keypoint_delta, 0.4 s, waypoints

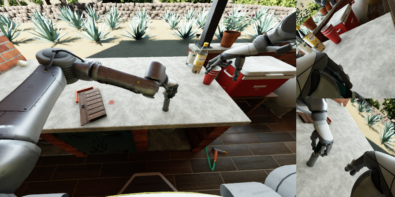R 355 269 419, 0 100 0, -79 0 61, 104, tips 9 -10 133, 26 112 135, 7 112 136, -11 43 71. L 125 420 419, 0 100 4, -80 3 -61, 21, tips 16 -32 133, 25 -64 134, 6 -74 135, -12 -65 130. Base. Camera 549, 0 72 69, 100 0 0

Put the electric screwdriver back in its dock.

R500500500497500502504500497t500500501i500500500m500500500r500500499 L501500501511499509488500492t497491498i500501500m500506498r500501500 B500500500
